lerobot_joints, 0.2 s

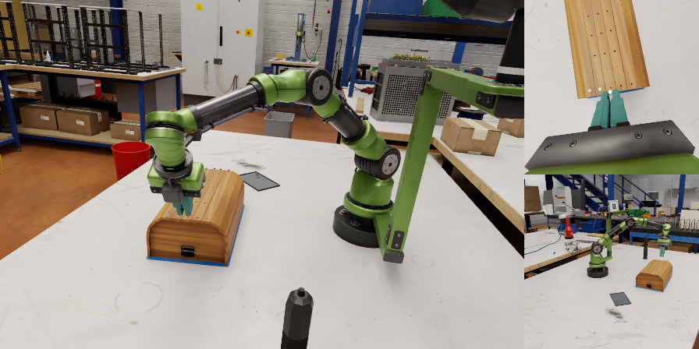R joints -40 48 7 59 -63 112 -84, 415 276 149, 5 -47 -88, -100 -10 -1, 6. Camera 163 890 493, 14 -92 -37, -98 -18 7
{"j1.pos": -39.7, "j2.pos": 47.8, "j3.pos": 6.9, "j4.pos": 59.0, "j5.pos": -63.3, "j6.pos": 112.2, "j7.pos": -83.6, "grip.pos": 6}

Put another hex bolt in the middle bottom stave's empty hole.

{"j1.pos": -39.8, "j2.pos": 49.0, "j3.pos": 7.0, "j4.pos": 59.2, "j5.pos": -63.2, "j6.pos": 111.2, "j7.pos": -82.8, "grip.pos": 0}
